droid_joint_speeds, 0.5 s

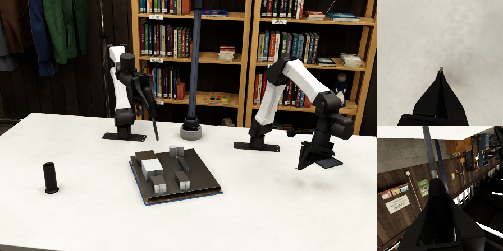R joints 25 -37 135 -1 70 -1, 345 -104 270, 70 70 -11, -71 71 2, 32. L joints -39 16 98 62 71 71, 385 440 92, 25 -22 -94, -92 -34 -17, 1. Camera 1689 208 791, -91 -12 -40, -14 99 2

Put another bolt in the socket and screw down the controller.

[-0.17, -0.25, 0.36, -0.48, -0.60, -0.05, 0.70, 0.52, 0.16, -0.21, 0.07, -0.21, -0.03, 1.00]
